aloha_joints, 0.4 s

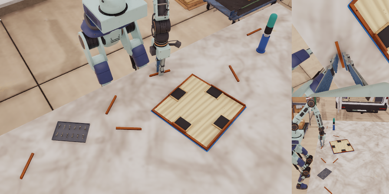R joints -21 37 -13 132 33 14 82, 372 55 23, 0 0 -100, 97 -23 0, 19. Torso joints 355. Base. Camera 1210 -573 1099, -53 34 -78, 55 83 -1
[-0.363, 0.651, -0.222, 2.297, 0.571, 0.245, 1.426, 0.14, 0.355, 0.000, 0.000, 0.000]

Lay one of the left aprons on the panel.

[-0.355, 0.660, -0.212, 2.295, 0.576, 0.236, 1.421, 0.12, 0.355, 0.000, 0.000, 0.000]
